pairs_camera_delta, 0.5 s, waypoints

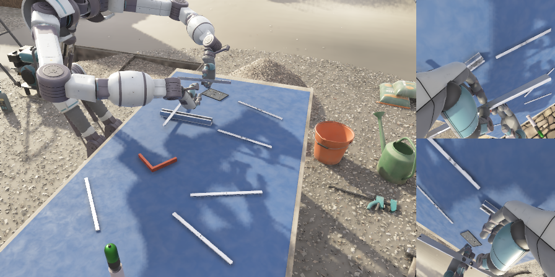R -57 -233 1557, 31 -56 77, 5 82 57, 33, tips 22 31 153, 34 85 154, 9 85 155. L -21 -298 1640, -32 56 -77, -5 -82 -57, 2, tips 24 -41 133, 27 -71 136, 9 -56 78. Base. Camera 968, 2 -81 -59

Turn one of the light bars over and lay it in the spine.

R: position x=-18 y=-58 z=+79 rotation rx=-0.2 ry=+4.6 rz=+0.3 grip=+1 thumb thumb_x=+0 thumb_y=+0 thumb_z=+0 index index_x=+0 index_y=-1 index_z=+0 middle middle_x=+0 middle_y=-1 middle_z=+0 | L: position x=+0 y=+0 z=+0 grip=-1 thumb thumb_x=+1 thumb_y=-5 thumb_z=-2 index index_x=+1 index_y=+4 index_z=-2 middle middle_x=+0 middle_y=+0 middle_z=+0 | base forward=+0 left=+0 turn_left=+0.0
